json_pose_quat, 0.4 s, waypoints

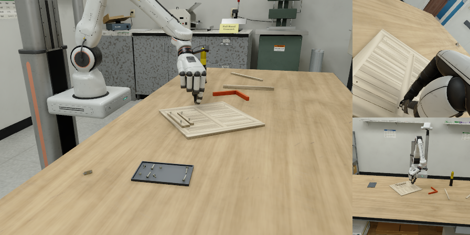R 589 -25 812, 5 -10 -99, 52 -84 11, 0, tips 22 58 176, 24 75 178, 9 64 89, -15 61 79, -31 60 72. Base. Camera 857 -1194 1167, -28 90 -34, 96 29 -1
{"arm": {"position": [0.589, -0.025, 0.812], "rotation": [0.053, 0.960, 0.274, 0.012], "gripper": 0.000, "thumb": [0.022, 0.058, 0.176], "index": [0.024, 0.075, 0.178], "middle": [0.009, 0.064, 0.089], "ring": [-0.015, 0.061, 0.079], "little": [-0.031, 0.060, 0.072]}, "base": [0.000, 0.000, 0.000]}

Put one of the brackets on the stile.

{"arm": {"position": [0.588, -0.026, 0.809], "rotation": [0.051, 0.960, 0.274, 0.013], "thumb": [0.022, 0.064, 0.174], "index": [0.024, 0.070, 0.176], "middle": [0.009, 0.064, 0.090], "little": [-0.030, 0.059, 0.072]}}
